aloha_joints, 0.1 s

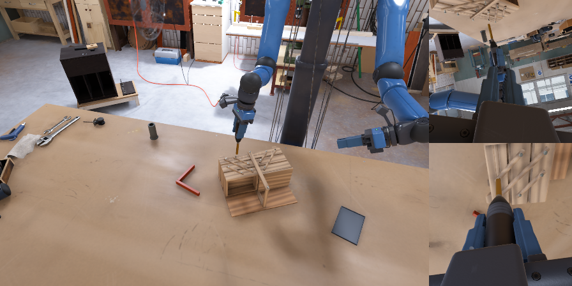R joints 4 19 92 -8 -105 -131, 565 -279 274, 10 -14 -99, 82 57 0, 33. L joints 7 37 57 63 -102 62, 633 90 358, -4 -88 -47, 88 -25 40, 10. Torso joints 841. Base. Camera 1379 -142 948, -72 -21 -67, -27 96 -1
[0.130, 0.644, 1.001, 1.093, -1.772, 1.083, 0.10, 0.069, 0.335, 1.605, -0.134, -1.830, -2.292, 0.35, 0.841, 0.000, 0.000, 0.000]

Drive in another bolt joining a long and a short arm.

[0.130, 0.643, 1.004, 1.093, -1.772, 1.083, 0.11, 0.046, 0.307, 1.628, -0.173, -1.795, -2.278, 0.00, 0.841, 0.000, 0.000, 0.000]
